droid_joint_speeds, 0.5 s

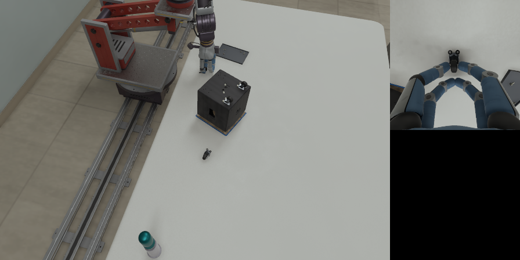R joints 60 36 117 11 25 -160, 572 -424 29, 9 0 -100, -2 100 -1, 14, tips 18 -16 146, 18 13 146, -18 5 145, -18 -6 145. Torso joints 355. Base. Camera 774 -1378 1001, -15 52 -84, 96 27 0

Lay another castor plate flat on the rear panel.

[0.02, -0.16, -0.11, -0.08, 0.26, 0.15, 1.00, 0.000, 0.000, 0.000, 0.000, 0.000, 0.000, 0.000, 0.000, 0.000, 0.000, 0.000, 0.000, 0.000, 0.000, 0.000, 0.000]
